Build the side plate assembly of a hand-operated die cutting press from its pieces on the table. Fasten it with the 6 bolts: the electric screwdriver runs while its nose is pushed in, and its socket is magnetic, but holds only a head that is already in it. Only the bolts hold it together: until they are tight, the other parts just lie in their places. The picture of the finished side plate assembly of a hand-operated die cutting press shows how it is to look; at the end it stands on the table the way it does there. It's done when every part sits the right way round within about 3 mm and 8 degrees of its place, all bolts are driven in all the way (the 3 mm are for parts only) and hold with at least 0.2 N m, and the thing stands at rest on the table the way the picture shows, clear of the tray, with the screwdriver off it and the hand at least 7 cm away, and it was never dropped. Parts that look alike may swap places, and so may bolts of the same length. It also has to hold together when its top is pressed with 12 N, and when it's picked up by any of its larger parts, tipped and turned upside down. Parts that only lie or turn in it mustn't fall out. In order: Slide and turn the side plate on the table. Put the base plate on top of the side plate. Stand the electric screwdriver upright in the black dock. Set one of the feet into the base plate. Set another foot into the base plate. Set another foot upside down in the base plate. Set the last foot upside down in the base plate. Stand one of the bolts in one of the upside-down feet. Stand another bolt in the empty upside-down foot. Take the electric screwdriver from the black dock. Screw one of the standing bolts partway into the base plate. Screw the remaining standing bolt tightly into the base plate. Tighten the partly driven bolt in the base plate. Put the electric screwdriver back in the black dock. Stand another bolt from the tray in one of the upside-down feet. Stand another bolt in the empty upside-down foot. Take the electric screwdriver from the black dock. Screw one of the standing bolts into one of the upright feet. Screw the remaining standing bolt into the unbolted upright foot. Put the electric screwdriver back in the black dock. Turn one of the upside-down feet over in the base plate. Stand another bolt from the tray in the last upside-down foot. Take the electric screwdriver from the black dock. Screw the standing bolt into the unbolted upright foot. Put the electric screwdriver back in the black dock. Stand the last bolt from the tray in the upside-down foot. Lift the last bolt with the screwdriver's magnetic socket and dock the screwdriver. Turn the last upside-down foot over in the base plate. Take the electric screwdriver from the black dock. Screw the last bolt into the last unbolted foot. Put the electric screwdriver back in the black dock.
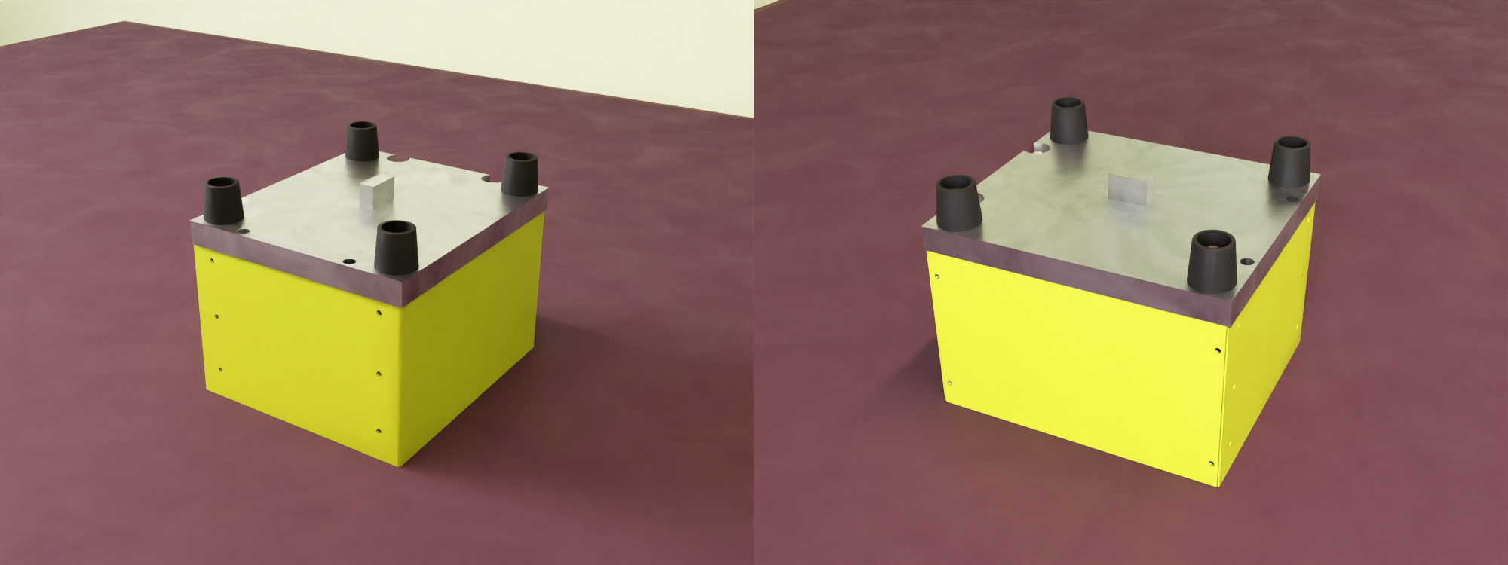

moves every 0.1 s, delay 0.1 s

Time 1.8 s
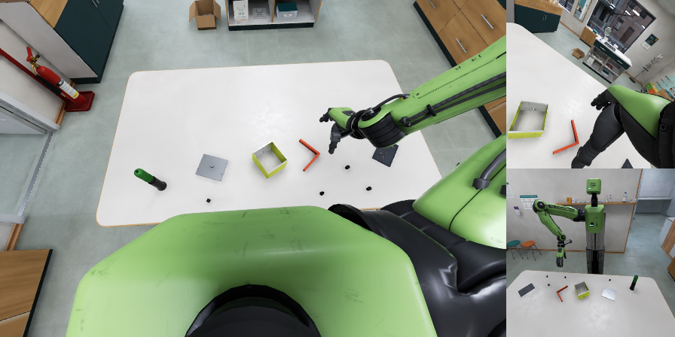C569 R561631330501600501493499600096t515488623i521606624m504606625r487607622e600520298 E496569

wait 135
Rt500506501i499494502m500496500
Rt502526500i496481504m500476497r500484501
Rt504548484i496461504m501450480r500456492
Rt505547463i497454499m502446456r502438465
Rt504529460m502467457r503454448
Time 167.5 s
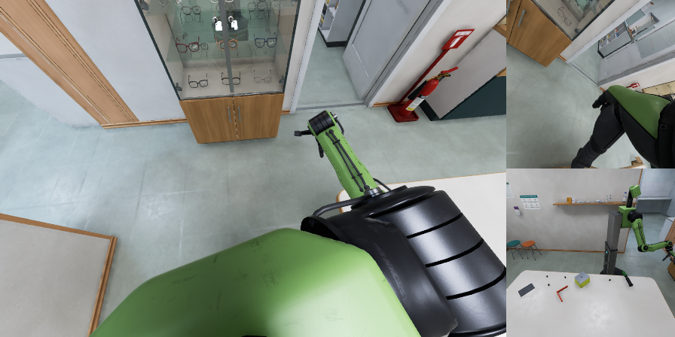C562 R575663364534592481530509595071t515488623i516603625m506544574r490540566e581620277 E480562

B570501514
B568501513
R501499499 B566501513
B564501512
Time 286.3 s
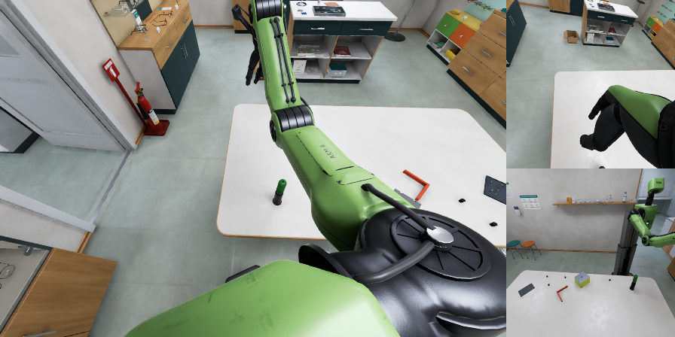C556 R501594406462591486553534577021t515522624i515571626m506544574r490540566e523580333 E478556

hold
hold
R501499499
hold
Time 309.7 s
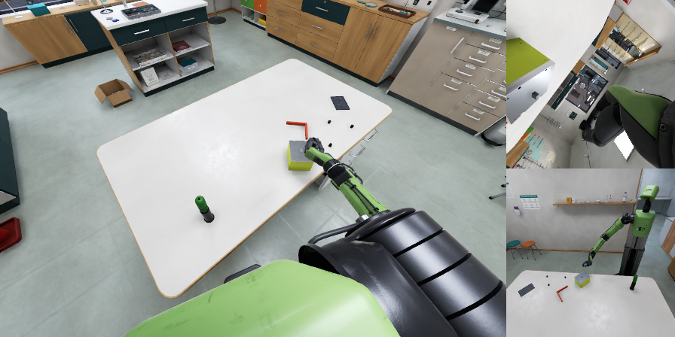C556 R567654389515497599401498515005t515532624i516558626m506545562r490543556e587619274 E478556

R500532502e511540500
R500528502e514538499
R499522502e516534499
R499516503e516528499
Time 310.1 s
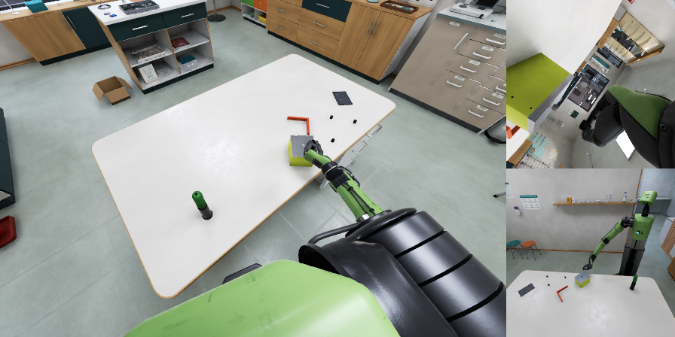C556 R567657389516497599401498516005t515532624i516558626m506545562r490543556e585620274 E478556

R500509503e515520499
R500504502e513512499
hold
hold
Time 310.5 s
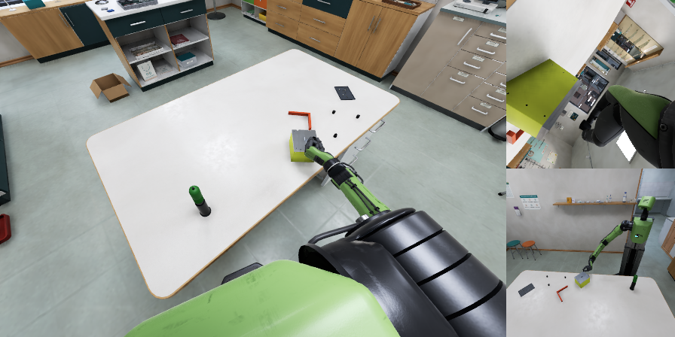C556 R567652390514497599401499514005t515532624i516558626m506545562r490543556e589618274 E478556

hold
hold
R503503499
R510510497499501500500
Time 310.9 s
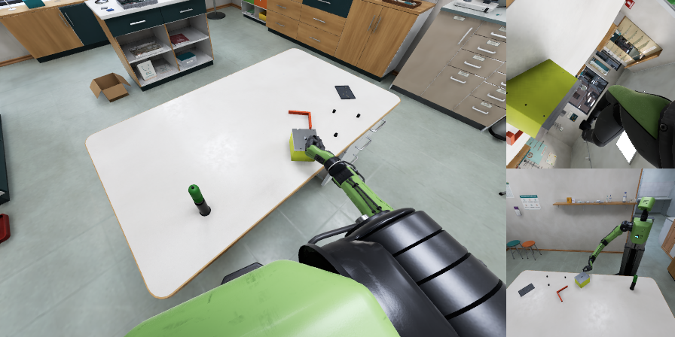C556 R567651390513497599401499513005t515532624i516558626m506545562r490543556e589617274 E478556

R516515495498502499500
R518517493498502499500
R516514494499502499500
R508508497499501499500
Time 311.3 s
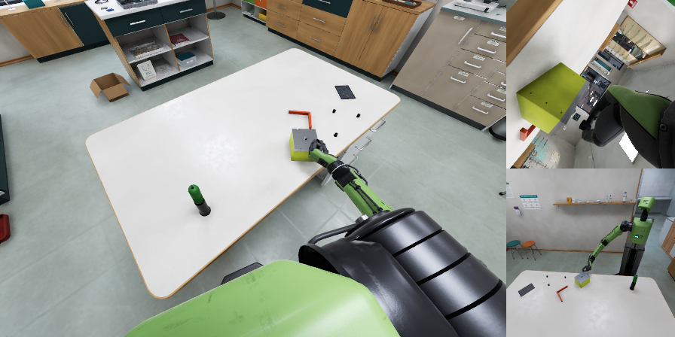C556 R573656388515499599401500515005t515532624i516558626m506545562r490543556e589617274 E478556

R502502499
hold
hold
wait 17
R499503500500501500500
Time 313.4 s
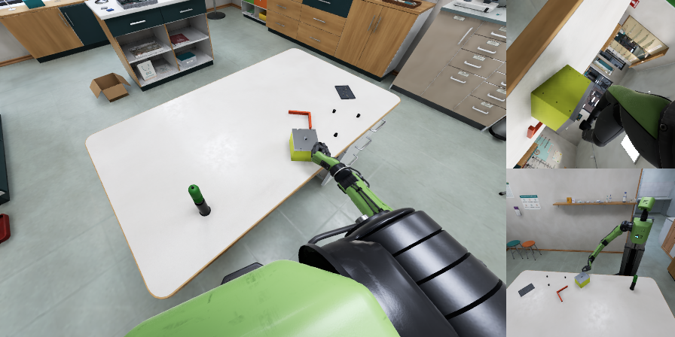C556 R575658387516500599401501516005t515532624i516558626m506545562r490543556e589617274 E478556

R498506501
R497509501501502501500
R497509501501502501500t500510497
R498509501500502500500
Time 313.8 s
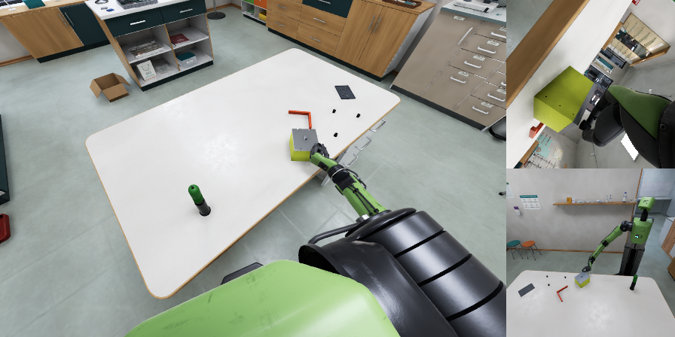C556 R574661387518499598402500518005t515532624i516558626m506545562r490543556e587619274 E478556

R500505501
R500503500500501500500
R500503500
Rt502509497
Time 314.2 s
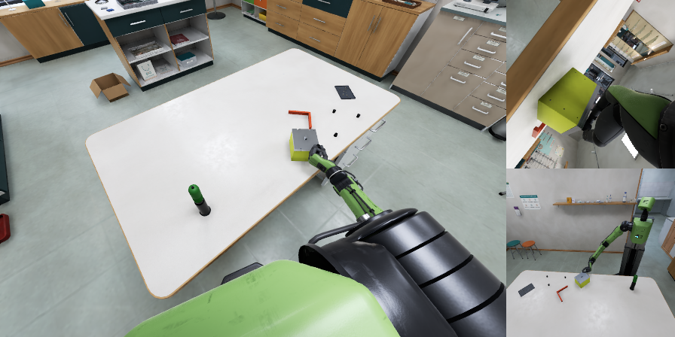C556 R574663388520499598402500520005t513532624i516558626m506545562r490543556e585620275 E478556

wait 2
Rt503510498
Rt502508498i501492498
Rt501503499i501497499
Rt500499500i500501500
Rt500498500i500502500
Rt500497500i499503500
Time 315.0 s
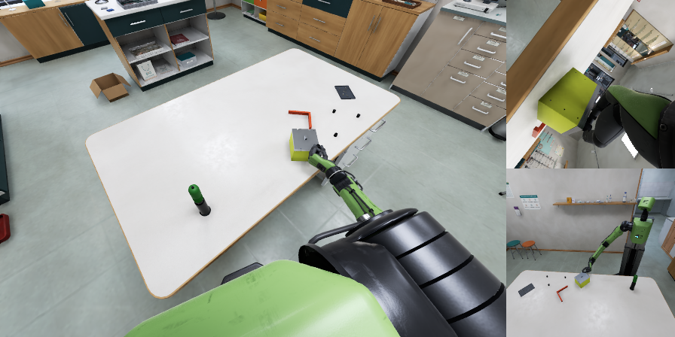C556 R574663388520499598402500520007t513530624i516559626m506545562r490543556e584621275 E478556

Rt500496500i499504500
Rt501493500i499510499m500499504r500499504
Rt502497500i500508499r500498506
Rm500499508r500497507
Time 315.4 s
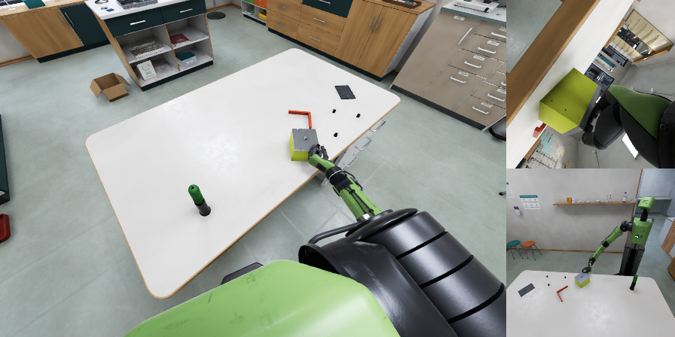C556 R574664388520499598402500520014t513526624i515564626m506545563r490543557e584621275 E478556

Rm500500505r500499505
Rm500500503r500500504
R500498501m500500502r500500502
R500497501m500500502
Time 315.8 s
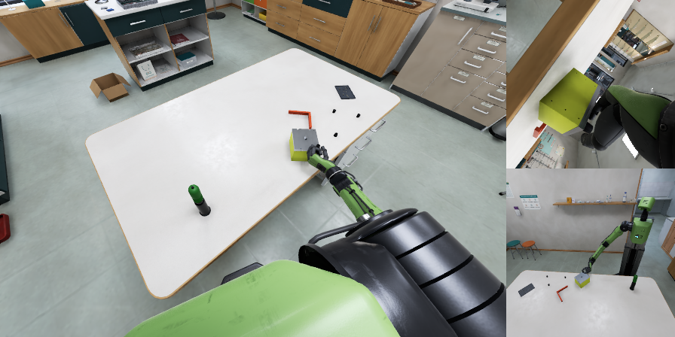C556 R574664388520499598402500520017t515525624i515570625m507544570r490540565e584621275 E478556

R500493501500499500500m500500502r500500501
R501489500500498500500m500500502
R501484497500496500500m500500502
R501481494500493500500
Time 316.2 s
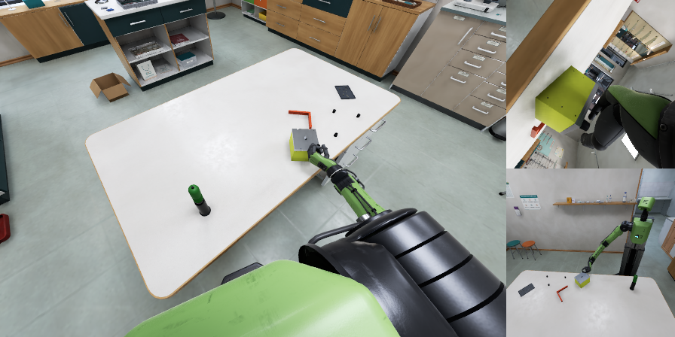C556 R574661388519499598402500519017t515525624i515570625m507543572r490540566e586619275 E478556

R500478490501491500500
R498478488501489500500
R498482489500491500500
R499487492500493500500
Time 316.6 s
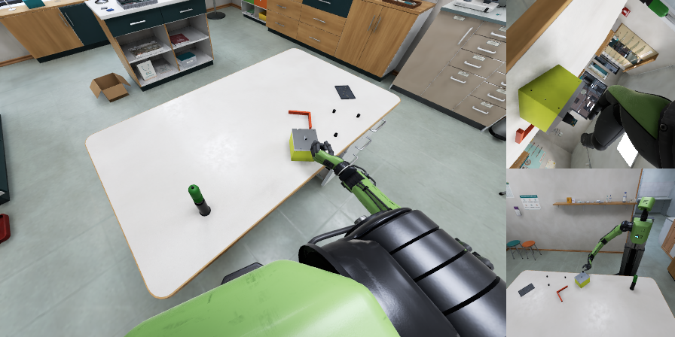C556 R574652384507499600400500507017t515525624i515570625m507543574r490540566e595613272 E478556

R499493495500496500500
hold
R500499500
hold
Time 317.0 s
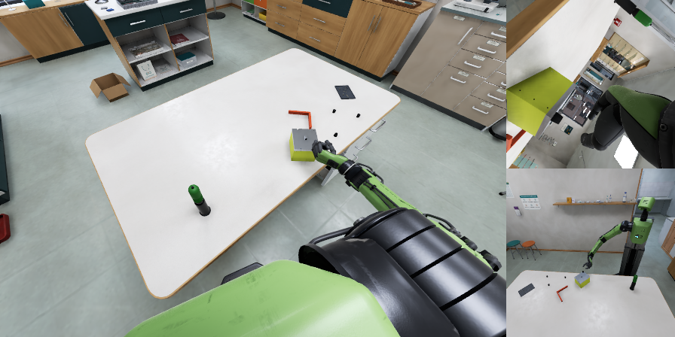C556 R573649382500499600400500500017t515525624i515570625m507543574r490540566e599610271 E478556

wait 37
R500500501499501501500
R500501504498502502500
R500502508495504503500
R501504512492507505500
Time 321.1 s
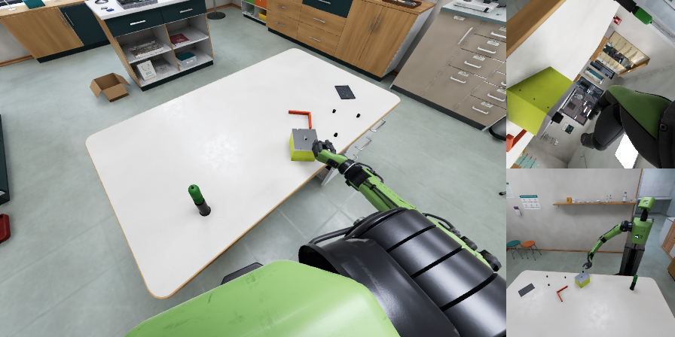C556 R573649383501501600400498501017t515525624i515570625m507543574r490540566e598610271 E478556

R502505515490509507500t500503500i500497500r500500499
R502505516489511509500t501507499i501493499m500500498r500500497
R503504516488511509500t501509498i501492498m500500497
R504504515489512509500t500497501i500503501m500500501r500500501
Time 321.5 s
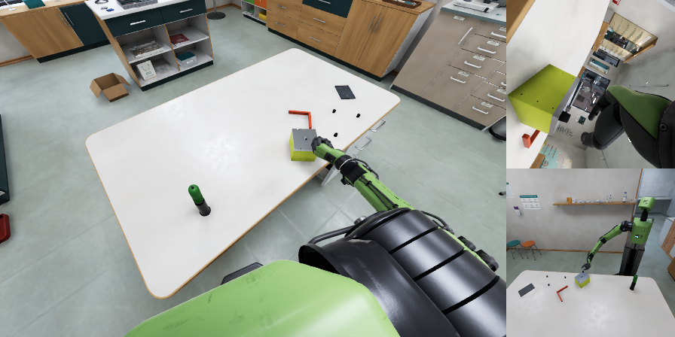C556 R575651389513515598402490515013t515527624i516567625m507543573r490541565e596611273 E478556

R504503514489512510500i499506501
R503503512490512510500
R503503510490512510500t500497500
R503503509491512511500
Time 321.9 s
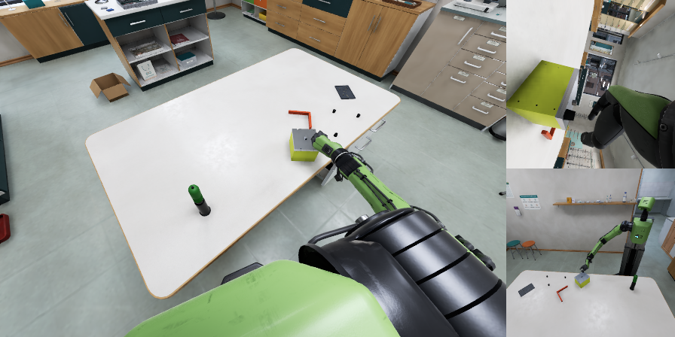C556 R577653395526533591408480534016t515525625i515569625m507543574r490540566e594612276 E478556

R503501509491512511500
R503500508492513511500
R502500507492513510500
R502500506493513510500
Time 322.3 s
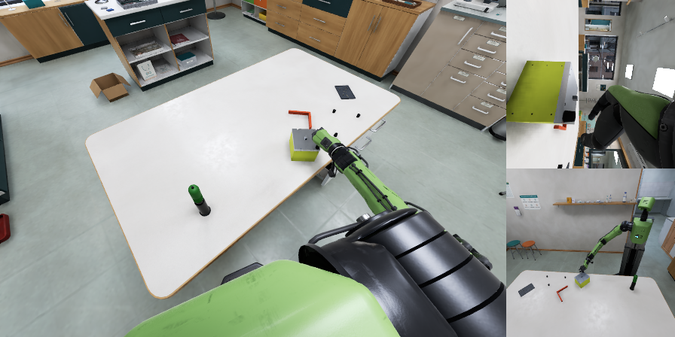C556 R579655398535550579420471553018t515524624i515570625m507543574r490541566e592613279 E478556

R501499506493513511500
R501499505493513511500
R502500504494513511500
R502499504494513511500
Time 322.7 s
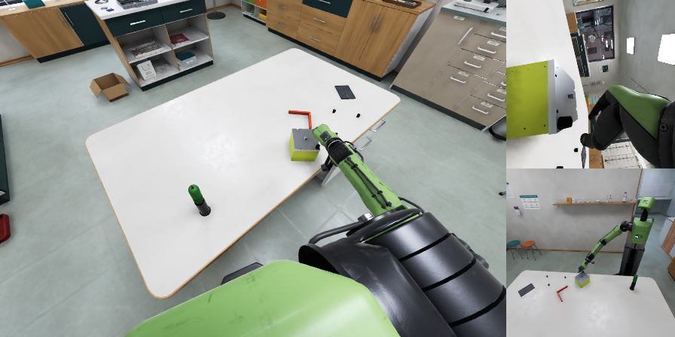C556 R580656400540564566437467571018t515524624i515570625m507543574r490541566e590614282 E478556

R501498503494514511500
R500497502495514511500
R500498501495514511500t500499500i500501500
R500497501495514511500
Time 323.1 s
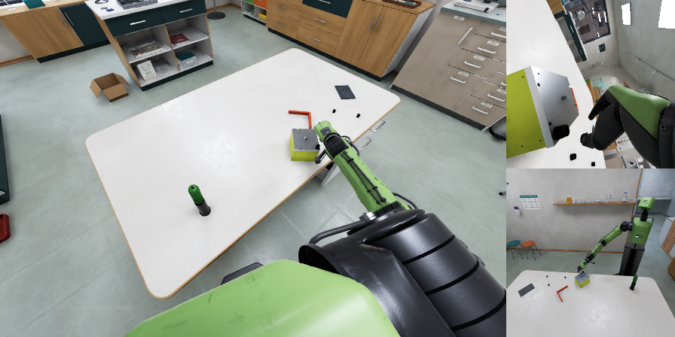C556 R581656400540576552459464584018t515524624i515570625m507543574r490541566e587614284 E478556

R499496500495514510500
R499496499496514510500
R499496498496515511500
R499495498496515510500
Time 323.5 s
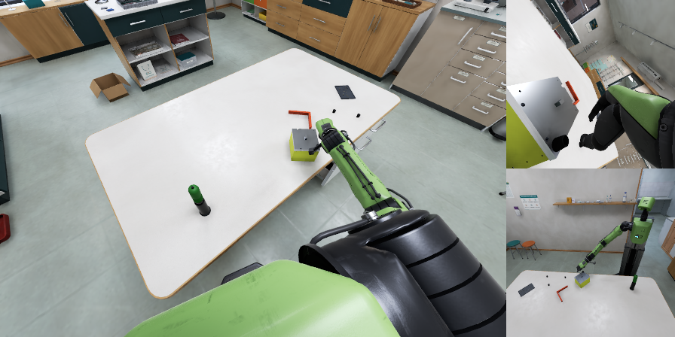C556 R580655400537585538483466592019t515523624i515571625m507543574r490541566e585615287 E478556

R499495498497515510500
R498495496497515510500
R498494495497516510500
R497494495497516509500
